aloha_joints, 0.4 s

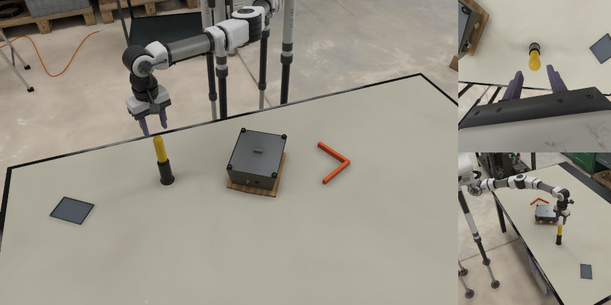R joints 26 100 93 46 81 95 88, 684 -520 236, 0 0 -100, 34 -94 0, 48. Torso joints 644. Base. Camera 1526 -526 954, -67 18 -72, 30 95 -4
[0.461, 1.742, 1.621, 0.799, 1.417, 1.659, 1.533, 0.44, 0.644, 0.000, 0.000, 0.000]

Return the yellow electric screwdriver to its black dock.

[0.465, 1.744, 1.620, 0.793, 1.416, 1.663, 1.536, 0.44, 0.644, 0.000, 0.000, 0.000]
